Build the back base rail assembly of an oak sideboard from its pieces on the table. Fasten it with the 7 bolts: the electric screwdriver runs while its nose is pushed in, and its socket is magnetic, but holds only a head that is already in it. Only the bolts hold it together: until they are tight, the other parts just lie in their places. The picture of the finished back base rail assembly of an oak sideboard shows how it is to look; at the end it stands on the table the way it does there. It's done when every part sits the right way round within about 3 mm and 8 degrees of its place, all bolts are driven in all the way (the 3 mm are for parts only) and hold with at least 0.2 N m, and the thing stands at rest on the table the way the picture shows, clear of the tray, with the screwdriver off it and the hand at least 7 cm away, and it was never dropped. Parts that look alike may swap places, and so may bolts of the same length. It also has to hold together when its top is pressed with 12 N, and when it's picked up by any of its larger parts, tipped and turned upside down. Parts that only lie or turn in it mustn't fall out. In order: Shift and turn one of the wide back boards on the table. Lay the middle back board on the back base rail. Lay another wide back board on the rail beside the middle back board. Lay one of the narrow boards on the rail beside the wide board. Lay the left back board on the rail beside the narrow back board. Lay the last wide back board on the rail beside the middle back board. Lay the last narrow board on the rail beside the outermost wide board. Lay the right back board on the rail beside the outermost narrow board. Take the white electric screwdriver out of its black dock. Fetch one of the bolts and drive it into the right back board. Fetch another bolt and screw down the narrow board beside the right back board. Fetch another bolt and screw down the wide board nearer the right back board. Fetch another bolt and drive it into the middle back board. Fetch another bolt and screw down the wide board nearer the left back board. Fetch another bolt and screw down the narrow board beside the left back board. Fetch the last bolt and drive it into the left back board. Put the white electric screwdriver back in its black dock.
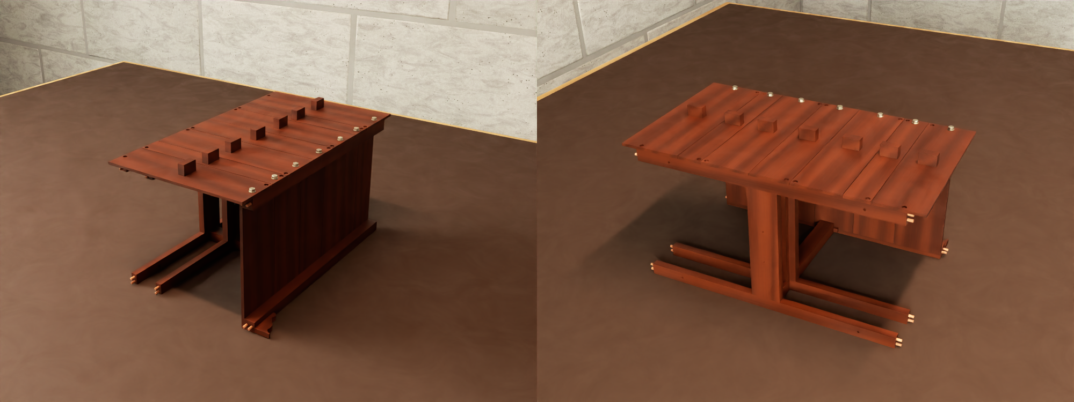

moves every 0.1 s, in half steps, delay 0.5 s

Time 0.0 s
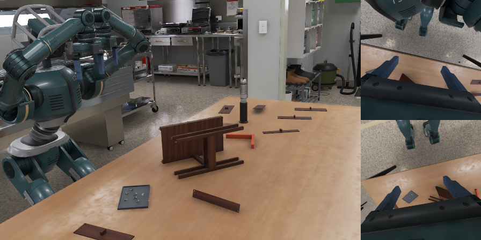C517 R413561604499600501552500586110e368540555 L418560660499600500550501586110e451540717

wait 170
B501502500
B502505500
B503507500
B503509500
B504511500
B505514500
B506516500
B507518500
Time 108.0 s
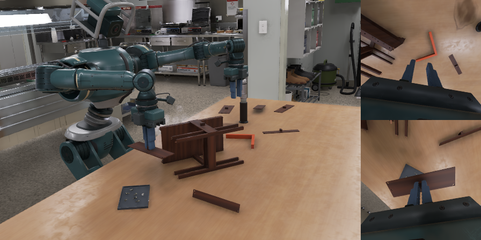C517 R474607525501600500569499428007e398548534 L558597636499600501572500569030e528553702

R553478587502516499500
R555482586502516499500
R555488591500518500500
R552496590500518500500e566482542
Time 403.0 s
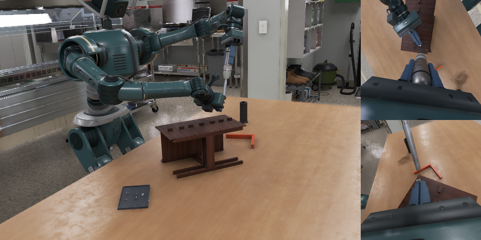C517 R538602608543556571585500448002e441564552 L548559625480592467471526592034e532526710

hold
hold
hold
hold
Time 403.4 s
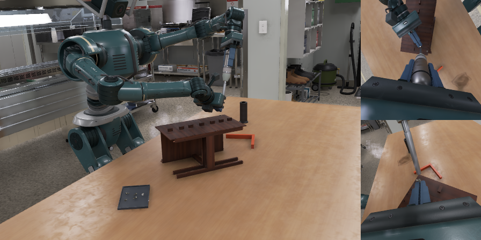C517 R538602607543556571585500448002e441564552 L547562625479592466470527591034e532528711

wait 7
L495496496
L492496491
L489498491
L492502491
R500498500 L494504494
L498506497
L499504498
L499502498500498500500
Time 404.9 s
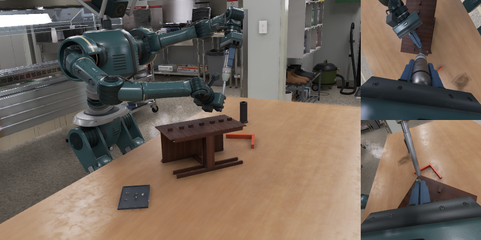C517 R538602608543556571585500448002e441564552 L546562624479592466470527591034e532528710

L498500497508468512500
L499500498517432525500e496486501
L499500498519410533500
L500500500520406534500
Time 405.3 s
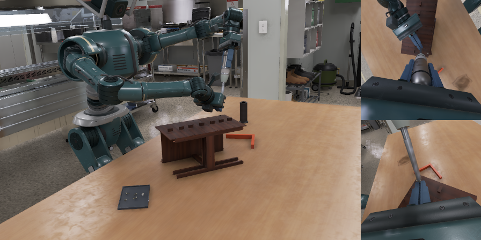C517 R538602607543556571585500448002e441564552 L545563622479592466470527591034e532528709

L500500500520406534500
L500500500520406534500
L500500500520408534500e494482502
Re502494499 L501500502520410534500
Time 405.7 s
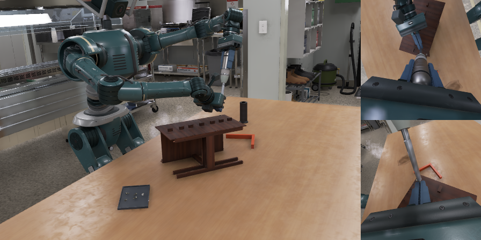C517 R538602607543556571585500448002e441564552 L544563621479592466446518582034e532527709

L500500500515438523500
L500500500506472508500
hold
L500500500500500500500
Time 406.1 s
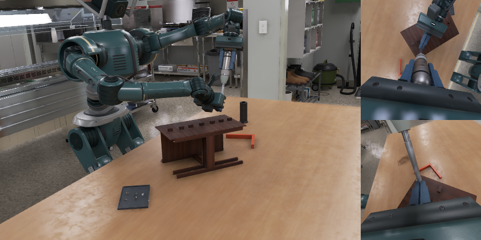C517 R538602607543556570585500448002e441564552 L545563620479591465405489528034e531525709

hold
hold
hold
hold
